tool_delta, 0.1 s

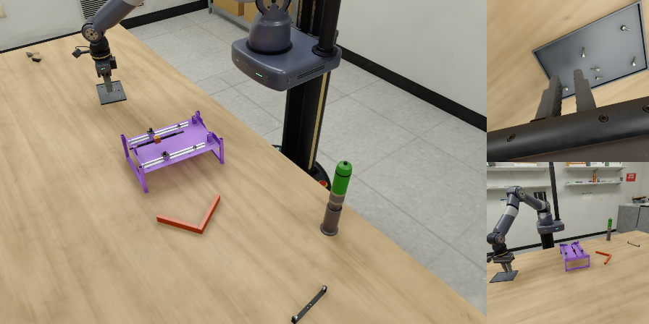R -496 792 1288, 1 100 0, -27 0 96, 18. Base. Camera 842, 1 67 74, 100 -1 0

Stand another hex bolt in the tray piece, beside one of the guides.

R507520514500500516500
